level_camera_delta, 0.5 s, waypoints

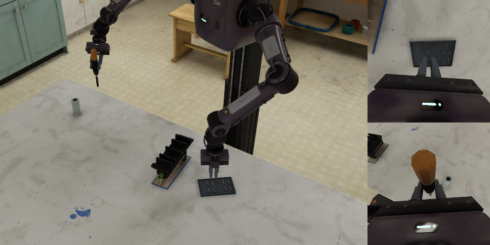R -426 1093 1874, -9 64 -76, -99 0 11, 28. L 138 1259 1293, 1 100 2, 100 -1 1, 10. Base. Camera 1332, 1 61 79, 100 -1 0

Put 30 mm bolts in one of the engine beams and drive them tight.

R500499501500500500473 L504531496498499502501 B500500500
